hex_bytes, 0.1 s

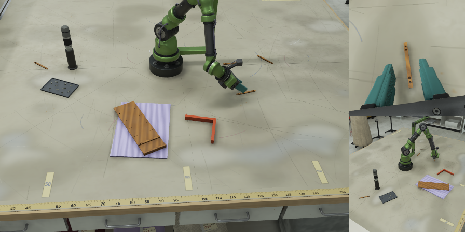R 328 1030 1305, 70 67 26, 34 0 -94, 40. Camera 1079, 2 68 73, 100 -2 0

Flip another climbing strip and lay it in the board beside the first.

7EB80180F800800800CA3
